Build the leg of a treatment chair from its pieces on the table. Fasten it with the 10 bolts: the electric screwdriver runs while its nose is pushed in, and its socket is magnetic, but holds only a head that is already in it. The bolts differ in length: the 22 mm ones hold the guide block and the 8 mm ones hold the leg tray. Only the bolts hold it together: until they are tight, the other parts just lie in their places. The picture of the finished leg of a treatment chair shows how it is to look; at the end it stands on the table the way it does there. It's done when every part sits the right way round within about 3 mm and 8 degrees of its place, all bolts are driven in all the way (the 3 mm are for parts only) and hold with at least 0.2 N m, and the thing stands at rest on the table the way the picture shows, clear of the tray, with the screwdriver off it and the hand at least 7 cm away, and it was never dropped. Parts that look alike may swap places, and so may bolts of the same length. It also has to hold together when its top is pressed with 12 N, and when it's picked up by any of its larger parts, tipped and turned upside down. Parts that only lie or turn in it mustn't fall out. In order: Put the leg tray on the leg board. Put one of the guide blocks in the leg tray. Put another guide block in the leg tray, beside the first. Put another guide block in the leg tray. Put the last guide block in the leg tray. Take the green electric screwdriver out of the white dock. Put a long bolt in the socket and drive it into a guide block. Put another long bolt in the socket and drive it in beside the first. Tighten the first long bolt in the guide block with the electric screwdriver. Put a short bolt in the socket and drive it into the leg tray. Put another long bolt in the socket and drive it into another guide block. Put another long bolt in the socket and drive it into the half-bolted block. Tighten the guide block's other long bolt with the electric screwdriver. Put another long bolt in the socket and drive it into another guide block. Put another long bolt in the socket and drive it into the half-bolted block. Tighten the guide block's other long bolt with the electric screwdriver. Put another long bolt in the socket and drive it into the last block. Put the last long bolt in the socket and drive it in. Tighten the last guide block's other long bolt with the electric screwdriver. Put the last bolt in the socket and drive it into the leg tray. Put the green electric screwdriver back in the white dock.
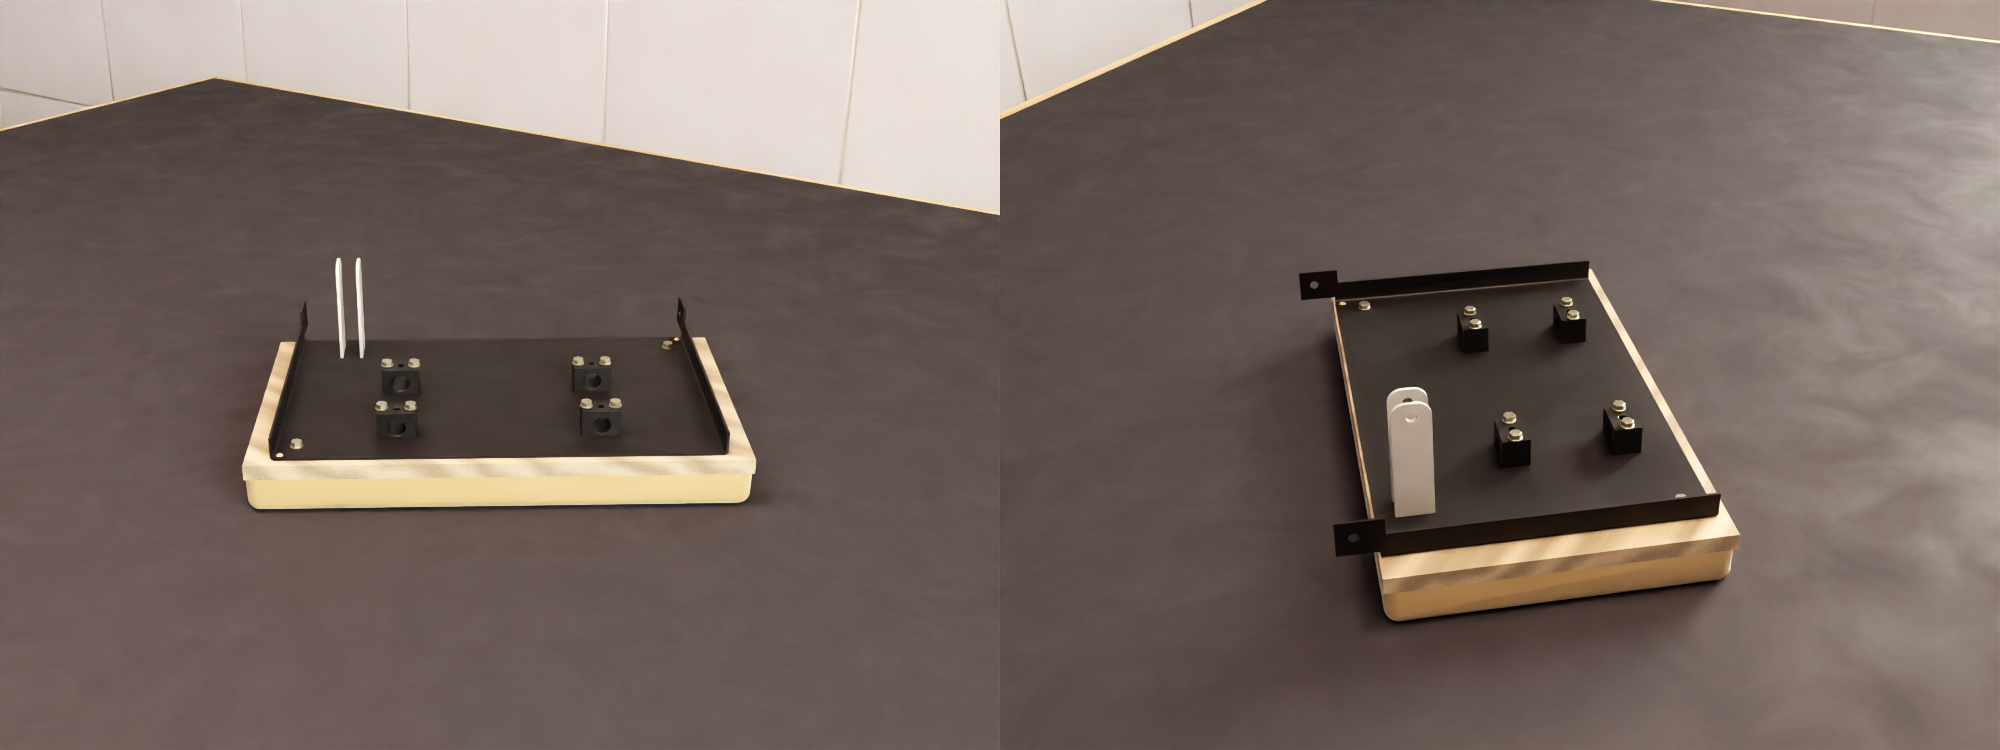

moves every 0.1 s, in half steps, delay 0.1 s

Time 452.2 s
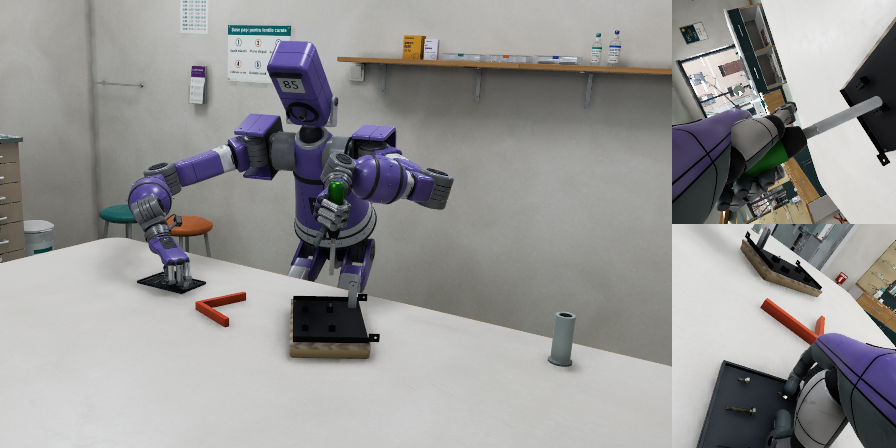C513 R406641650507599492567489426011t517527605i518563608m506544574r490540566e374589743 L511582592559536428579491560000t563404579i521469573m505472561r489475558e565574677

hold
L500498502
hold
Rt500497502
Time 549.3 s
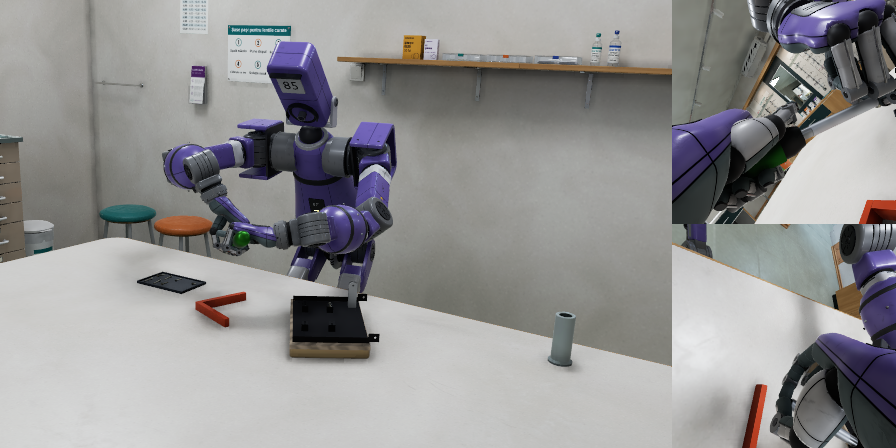C513 R439614638487591461594524523000t520541606i521553608m507545563r490543556e395572714 L440609609435574481576564487000t565405579i521470571m505472560r489475556e526596675

hold
hold
R505492495
R502496502
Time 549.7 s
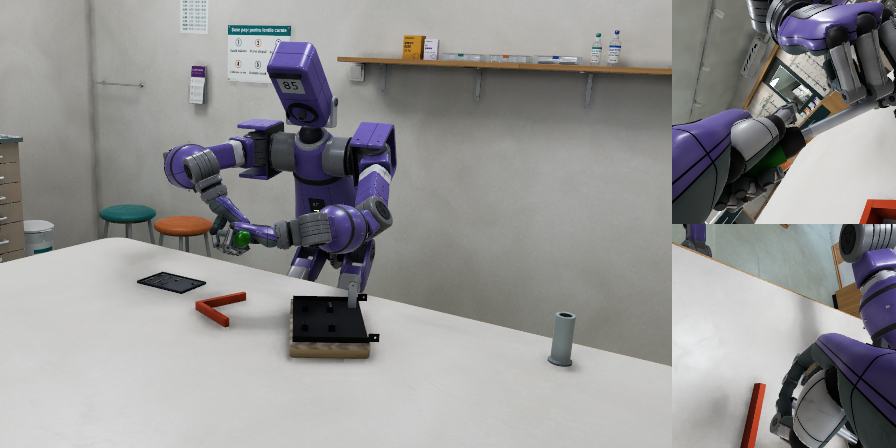C513 R439614638487591461594524523000t520541606i521553608m507545563r490543556e395572714 L440609608435574481576564487000t565405579i521470571m505472560r489475556e526596674

R501498506
R499500508
R499500508
R501500504
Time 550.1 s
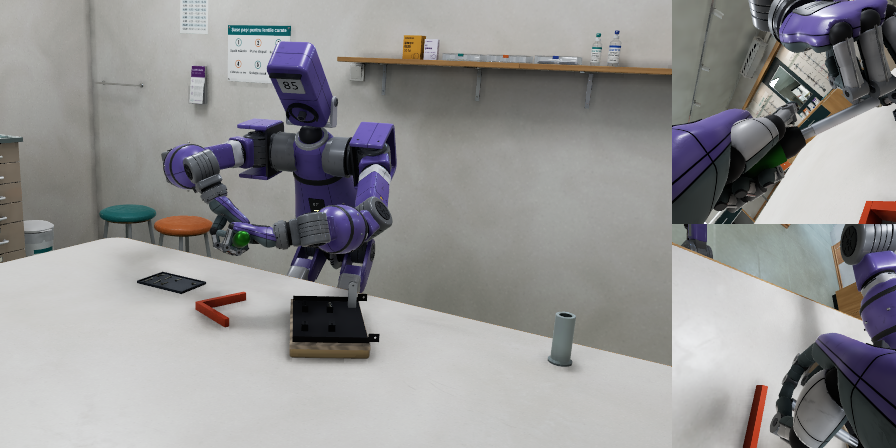C513 R438614640487591461594524523000t520541606i521553608m507545563r490543556e393572716 L440609609435574481576564487000t565405579i521470571m505472560r489475556e526596675

R502498502
hold
hold
hold
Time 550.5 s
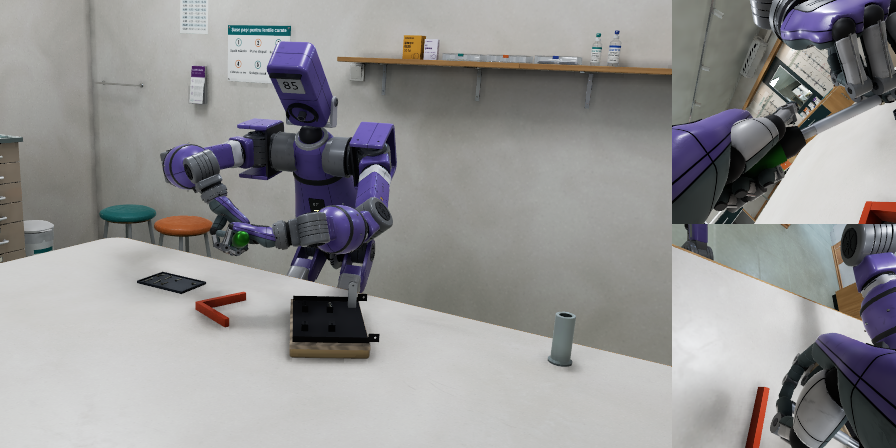C513 R438614640487591461594524523000t520542605i521553608m507545563r490543556e393572716 L440609609435574481576564487000t565405579i521470571m505472560r489475556e526596675

R502498498t499510493
hold
hold
R500498502t498508495i500492495
R499500506t498506496i500494496 L498502502
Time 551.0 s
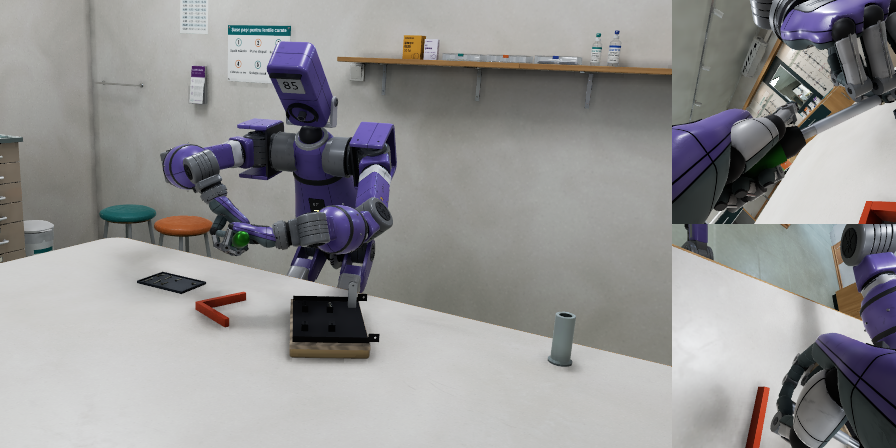C513 R438614640487591461594524523000t520542605i521553608m507545563r490543556e392572716 L440609609435574480576564488000t565405579i521470571m505472560r489475556e526596675

R498502511t498504497i500495497
R496504513t499503498i501496498
R496504511i500497498
Rt500502498m500500501r500500501
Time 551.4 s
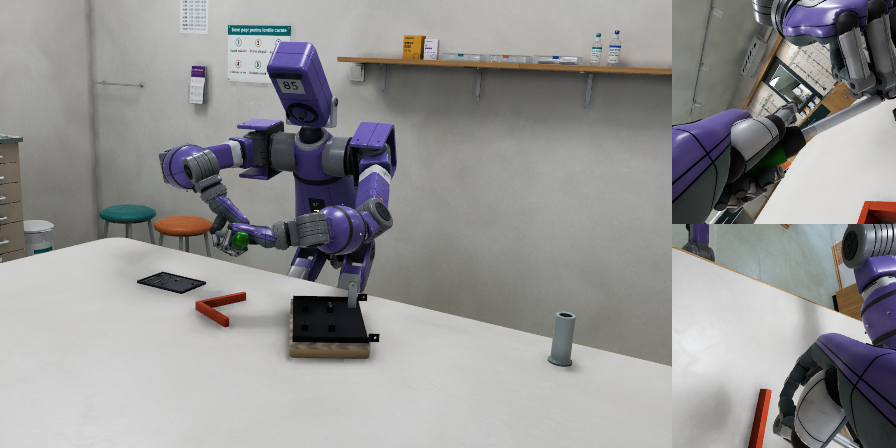C513 R438614642487591460594524523000t517542605i520553608m507545563r490543556e391573717 L439609609435574480576564487000t565405579i521470571m505472560r489475556e526597675

Rt500502499
Ri500498499m500499502r500499502
R500500502t500502499m500499502r500499502
Rm500499503r500499502
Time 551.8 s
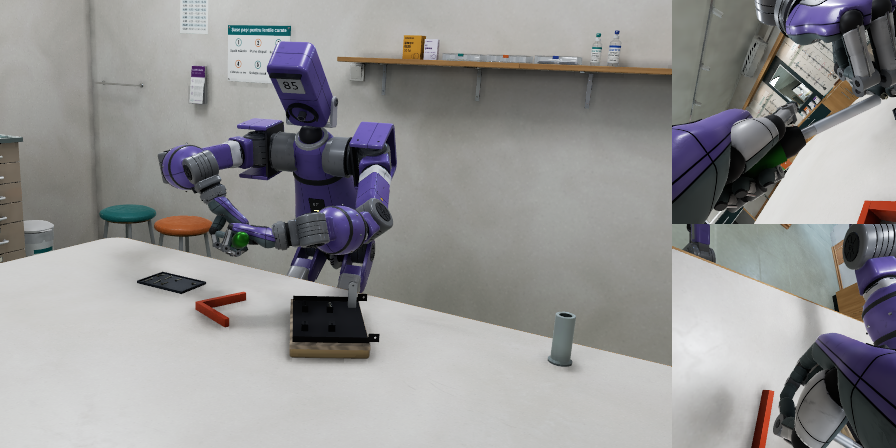C513 R438615643487591461594524523000t517541605i519553608m507544565r490542558e390573718 L439609609435574480576564488000t565405579i521470571m505472560r489475556e526597675

hold
Rr500500501
Rr500500501
Rt500501500m500500501r500500501
hold
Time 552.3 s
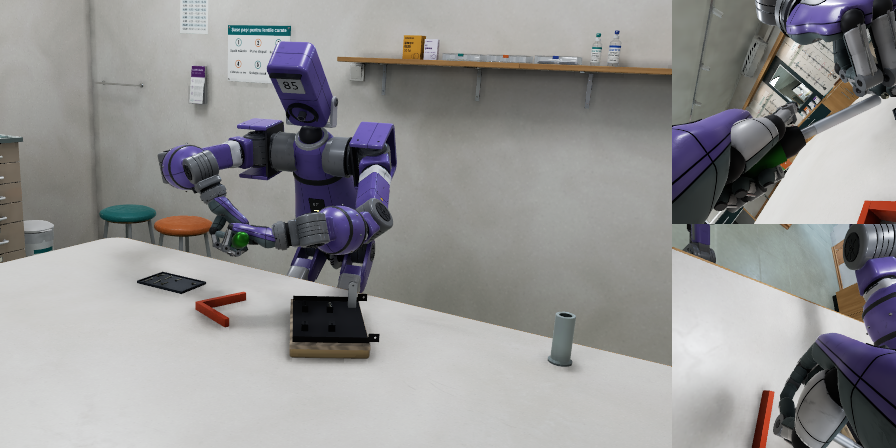C513 R438615643487591461594524523000t517541605i519553608m507544567r490542560e390573718 L439609609435574480576564488000t565405579i521470571m505472560r489475556e526597675

Rr500500501
hold
hold
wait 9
Rt501501499
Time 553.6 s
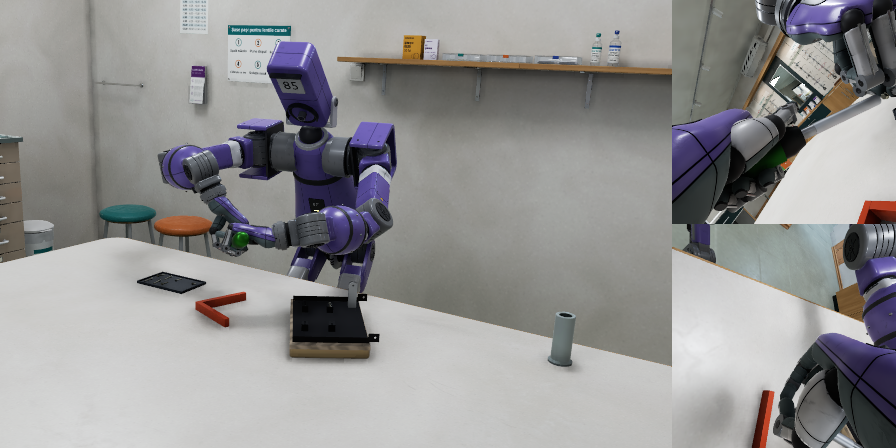C513 R438615643487591461594524523000t517541606i519553608m507543568r490542561e390573718 L439609609435574480576564488000t565405579i521470571m505472560r489475556e526597675

hold
hold
hold
hold
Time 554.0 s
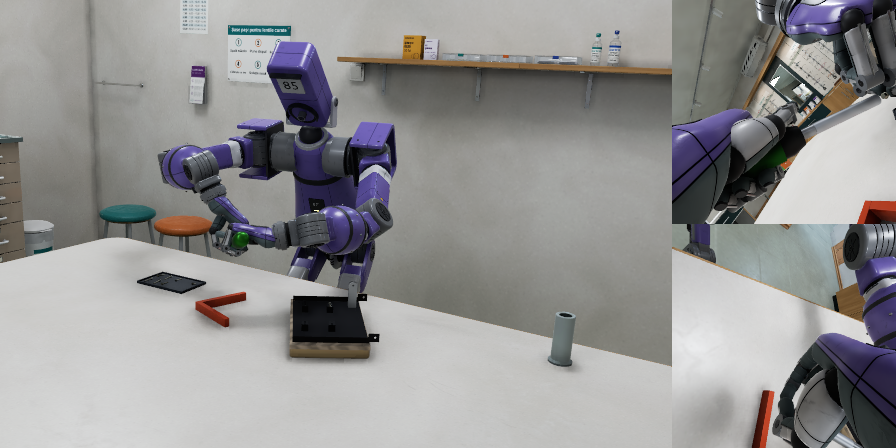C513 R438615643487591461594524523000t518541605i519553608m507543568r490542561e390573718 L439609609435574480576564488000t565405579i521470571m505472560r489475556e526597675

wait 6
R502500498t500503499i501496498m500500501
R501500496t501507496i502493495
R503498491t501511494i502489493m500501498r500500498
R503496491m500500497r500501497
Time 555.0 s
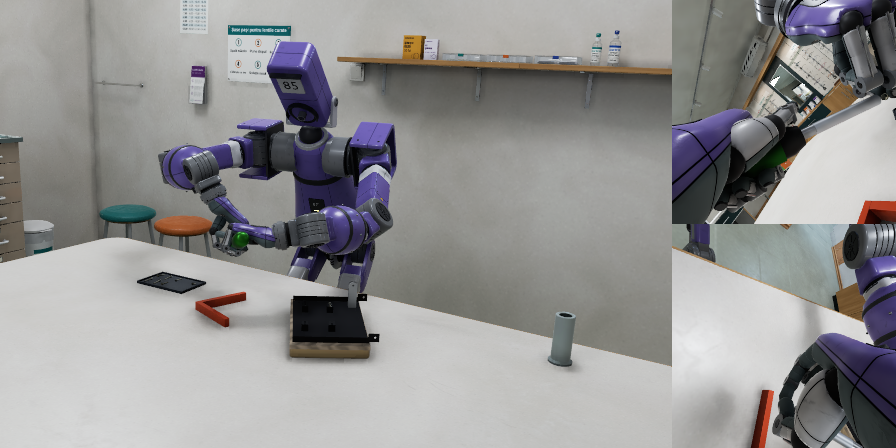C513 R438615642487591461594524523000t518541605i521553608m507544568r490542560e391573717 L439609609435574480576564488000t565405579i521470571m505472560r489475556e526597675

R505494491
R505496491i501489492m500500497r500501498
R504494487r500501498
R504494485m500501498
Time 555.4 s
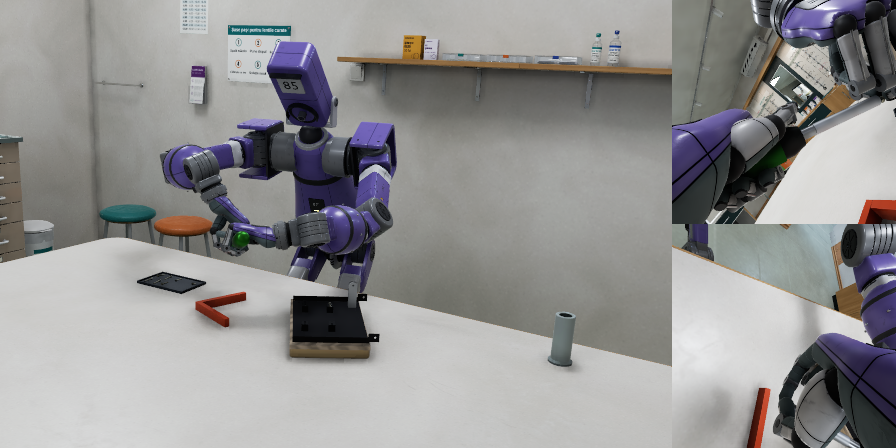C513 R438614640487591461594523523000t517542605i520553608m507544564r490543557e393573716 L440609609435574480576564487000t565405579i521470571m505472560r489475556e526596675

R506492487
R506492487
R506494487
R504498489
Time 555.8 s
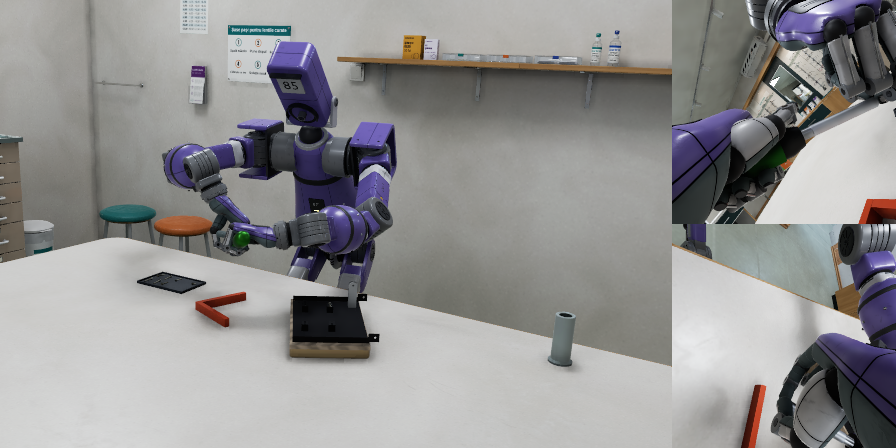C513 R439613638487591461594524523000t519541606i520552607m507545563r490543556e395572714 L440609608435574480576564487000t565405579i521470571m505472560r489475555e526596675

Ri501490494
R500500500t499509495i501491495
R499500504t499507496i501493496m500500501
R497504507t499505497i501495497m500500502r500499501
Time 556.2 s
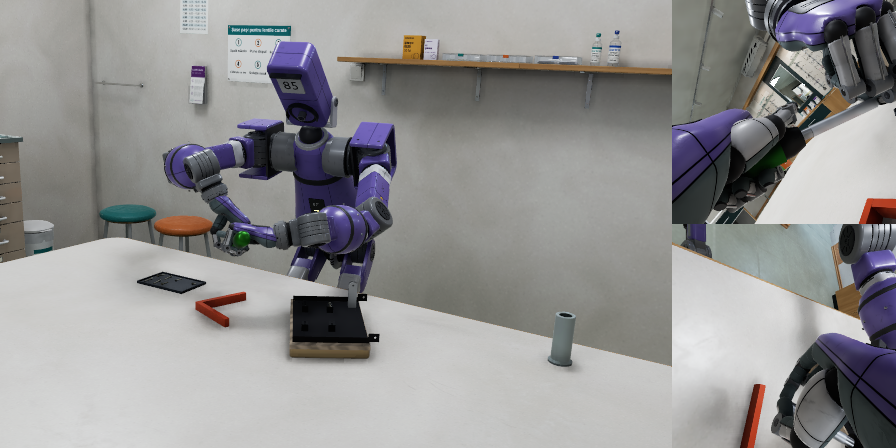C513 R439613639487591461594524523000t519541606i520552608m507545563r490543556e394572715 L440609608435574480576564487000t565405579i521470571m505472560r489475555e526596675

R497502509t499503498i500497498m500499503r500498503
R499504504m500499504r500498504
Rt499505497i500496497
Ri501495497
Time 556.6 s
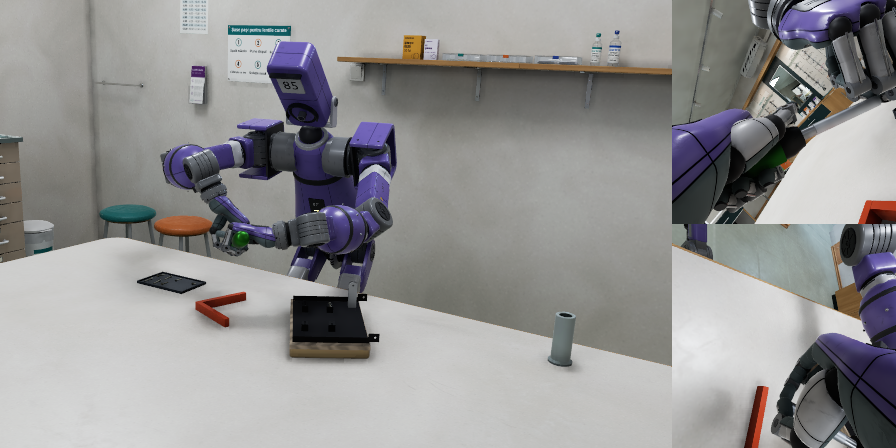C513 R438614640487591461594524523000t519541606i519552608m507544567r490541560e393573716 L440609609435574480576563487000t565405579i521470571m505472560r489475555e526596675

R500500500t499506497
Ri501494497m500500499r500501499
Rt499504498i500496498
Ri500497498m499500500r500500501
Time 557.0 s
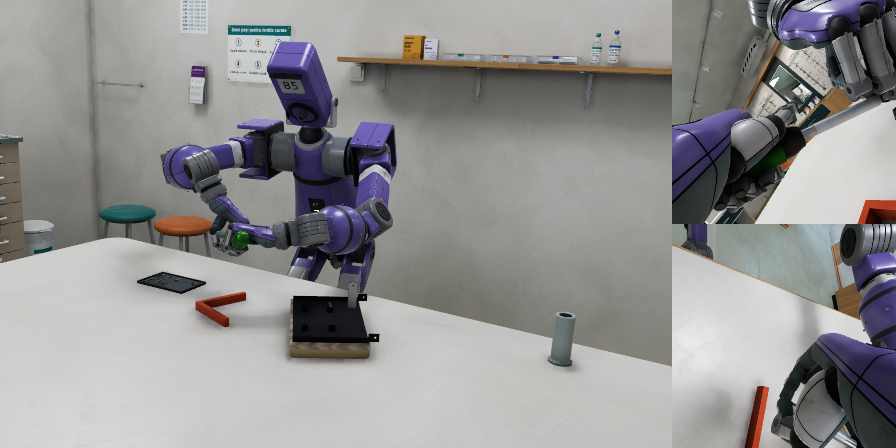C513 R438614640487591461594523523000t519541606i519552608m507544567r490542559e393573716 L439609609435574480576563487000t565405579i521470571m505472560r489475555e526597675

Rm499500501
Rt499503498
Rt499501499i500499499r500500499
R502500500t500499500i500500501m501500499
Ri500501500
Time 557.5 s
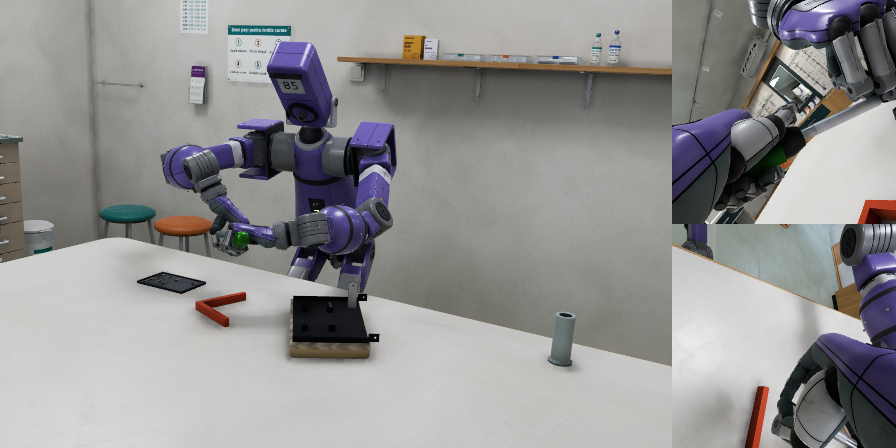C513 R438614640487591461594523523000t518541606i519553607m506544568r490541560e393573716 L440609609435574480576563487000t565405579i521470571m505472560r489475555e526597675

Rt500498500i500502500
R500500500t500497500i500503500
Rt500495500i499506500
Rt499491500i499509500m499500504r500499503
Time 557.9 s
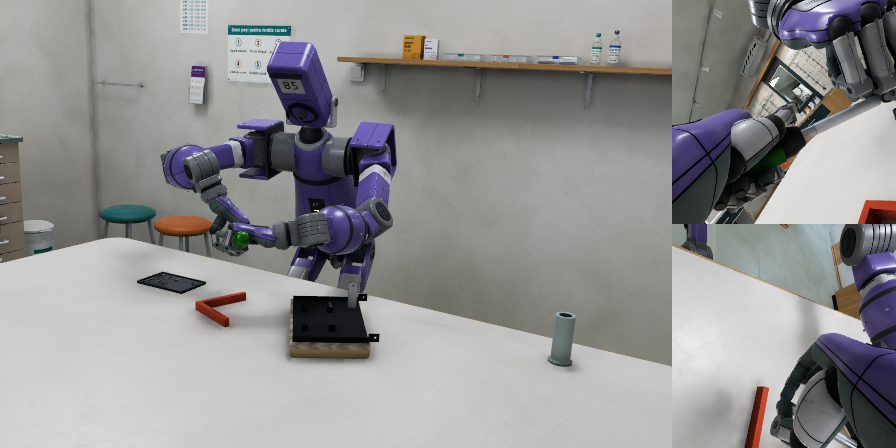C513 R438614640487591461594523523000t519538606i519555608m507544567r490541560e393573716 L439609609435574480576564487000t565405579i521470571m505472560r489475555e526597675

Rt498491501i499506500m499500505r500499505
Rm500500505
Rt499500500m500500502r500500503
R500500502t500502500m500500502
